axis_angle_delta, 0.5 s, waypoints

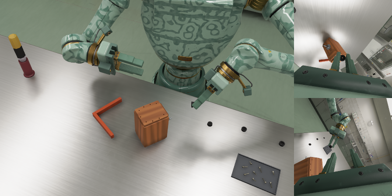R 455 -142 313, 15 98 -10, 28 6 96, 44. L 481 47 204, 42 -57 -71, 76 -20 61, 17. Base. Camera 1066 -32 933, -62 -9 -78, -14 99 0

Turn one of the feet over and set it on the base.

right position: 0.2 4.9 -0.3; rotation: -0.49 -0.77 0.40 16.9
left position: -1.4 -2.3 4.8; rotation: -0.77 0.63 0.09 23.0; gripper: 0.0
base: 0.0 0.0 0.0
